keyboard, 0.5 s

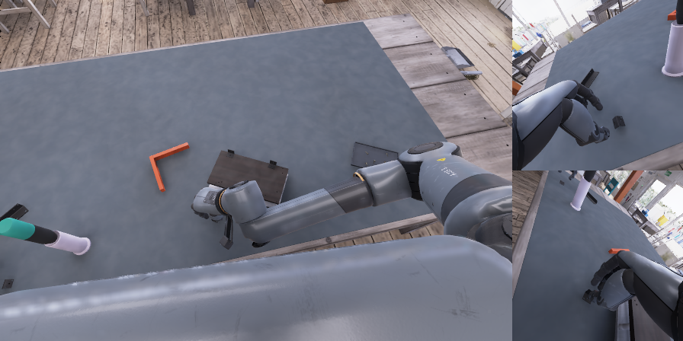R -126 657 195, 0 100 0, -92 0 40, 10, tips 17 34 123, 25 60 125, 6 60 125, -13 40 67. L -686 650 19, 18 98 2, 29 -3 -96, 21, tips 17 -20 124, 26 -72 125, 6 -44 75, -13 -40 67. Base. Camera 696, 0 89 46, 100 0 0

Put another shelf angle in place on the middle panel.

R> f8
